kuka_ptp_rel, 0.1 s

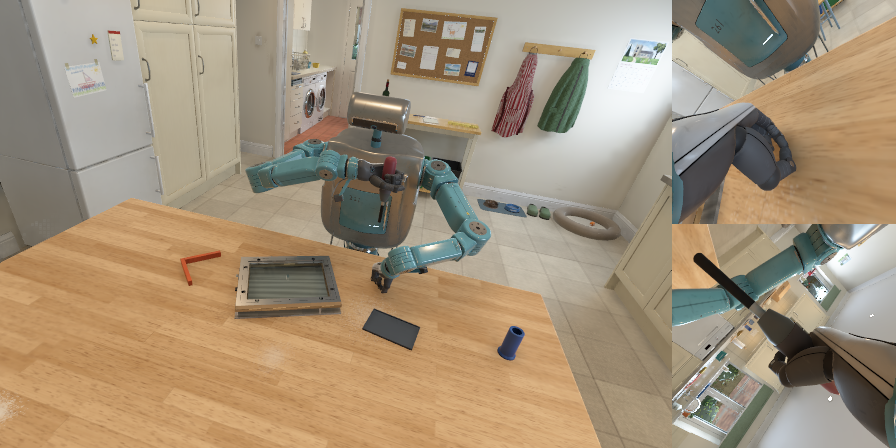R joints 99 22 -65 102 -57 24 62, 502 136 1155, 57 82 2, -82 56 7, 0, tips 35 63 103, 20 36 70, 6 35 69. L joints 84 33 -79 86 109 -90 -93, 467 130 758, 0 1 -100, 80 59 0, 0, tips 18 -40 106, 19 -53 108, 6 -43 67. Torso joints 170. Base. Camera 1406 153 1501, -86 -18 -48, -26 96 10

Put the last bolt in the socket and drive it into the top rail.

R: PTP_REL {A1 -0.02, A2 -0.04, A3 0.00, A4 -0.05, A5 0.01, A6 0.02, A7 -0.03}
L: PTP_REL {A1 0.22, A2 0.09, A3 0.20, A4 0.17, A5 0.19, A6 -0.28, A7 0.22}
